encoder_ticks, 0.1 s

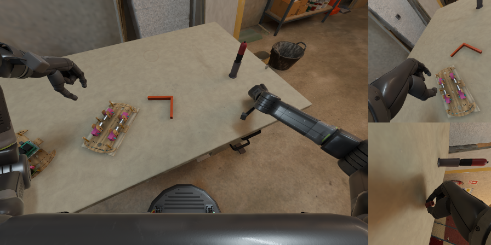R joints 47 50 -64 88 6 -55 21, 586 -390 14, 26 -66 -71, 93 37 0, 0, tips 5 37 123, 16 54 125, 6 45 62, -10 43 56, -22 42 51. L joints 35 45 6 126 57 -112 17, 413 330 257, 0 0 -100, -99 17 0, 23, tips 15 -21 124, 16 -74 126, 6 -44 74, -10 -41 66, -21 -39 60. Torso joints 271. Base. Head 0 55. Camera 92 0 586, 53 0 -85, 0 -100 0
2584,2618,1324,3054,2119,1418,2285,0,5,37,123,16,54,125,6,45,62,-10,43,56,-22,42,51,2449,2564,2118,3481,2699,779,2245,23,15,-21,124,16,-74,126,6,-44,74,-10,-41,66,-21,-39,60,271,0,0,2048,2049,2673

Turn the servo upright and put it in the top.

2583,2617,1324,3053,2118,1420,2286,0,16,55,117,19,37,117,6,45,63,-10,43,56,-21,41,52,2449,2563,2118,3481,2699,779,2245,23,15,-21,124,16,-73,126,6,-44,74,-10,-40,66,-21,-39,60,271,0,0,2048,2048,2673
